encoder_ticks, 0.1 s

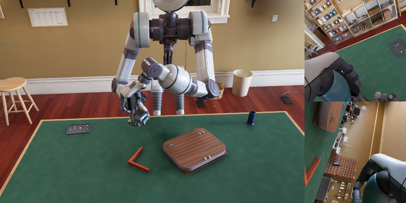R joints 14 22 -12 127 -30 -30 -25, 663 -249 930, 82 -55 -18, 58 77 26, 0, tips 24 49 133, 28 64 135, 9 55 83. L joints 78 1 -48 96 50 -90 -1, 658 -249 1040, -1 1 -100, -38 93 2, 22, tips 22 -36 153, 34 -78 154, 8 -80 154. Torso joints 475. Base. Camera 1793 -144 1795, -85 0 -53, 2 100 -3
2208,2302,1910,3493,1703,1706,1760,0,24,49,133,28,64,135,9,55,83,2939,2059,1499,3135,2620,1023,2041,22,22,-36,153,34,-78,154,8,-80,154,475,0,0,2048

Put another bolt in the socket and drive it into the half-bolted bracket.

2208,2302,1909,3494,1704,1705,1760,0,25,52,131,28,62,134,9,55,83,2941,2060,1502,3129,2637,1025,2018,7,25,-64,144,32,-67,150,8,-66,149,475,0,0,2048
